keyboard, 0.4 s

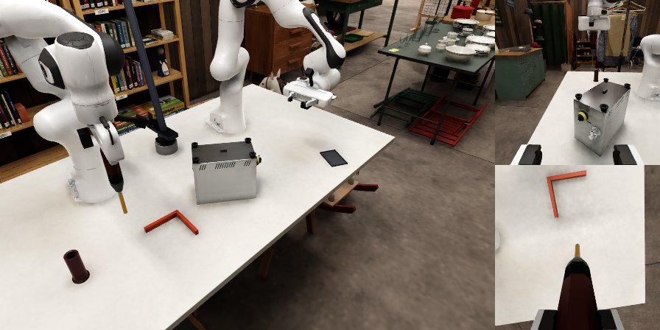R -342 465 691, 0 100 1, 56 1 -83, 34. L 198 546 1185, -63 6 -77, -77 1 63, 60. Camera 847, 0 58 81, 100 0 0

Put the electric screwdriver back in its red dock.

R> a64 f29 s56 x10
